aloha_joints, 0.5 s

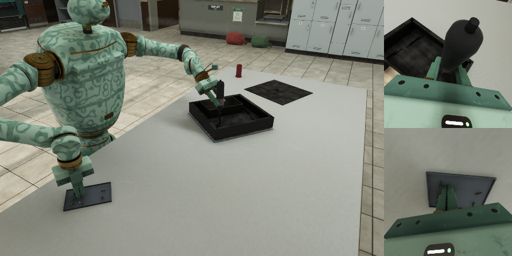R joints 77 79 -82 111 105 -90 85, 434 -417 775, 0 0 -100, 43 90 0, 2. L joints 82 52 -73 110 60 -73 73, 647 222 904, 74 -13 -66, -19 -98 -2, 35. Torso joints 219. Base. Camera 1088 -805 1407, -43 75 -50, 87 50 0
[1.437, 0.908, -1.278, 1.920, 1.049, -1.266, 1.274, 0.32, 1.344, 1.380, -1.423, 1.930, 1.841, -1.567, 1.477, 0.01, 0.219, 0.000, 0.000, 0.000]

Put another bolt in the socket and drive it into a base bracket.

[1.457, 0.907, -1.271, 1.921, 1.087, -1.288, 1.270, 0.23, 1.341, 1.380, -1.424, 1.930, 1.836, -1.562, 1.476, 0.00, 0.219, 0.000, 0.000, 0.000]
